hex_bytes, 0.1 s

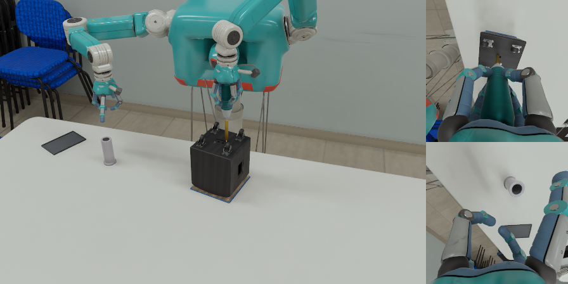R -390 742 1355, -1 100 0, -100 -1 1, 11, tips 0 -12 111, 96 0 108, 0 12 111, -94 0 110. L 37 611 1166, 0 100 0, 44 0 -90, 26, tips 0 20 122, 20 0 122, 0 -20 122, -21 0 122. Base. Camera 1693, -1 55 84, 100 1 0

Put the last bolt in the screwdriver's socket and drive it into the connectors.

800800800800800800E938008008008008008008008008008008008007FC804823800800800E8F800800800800800800800800800800800800800800800
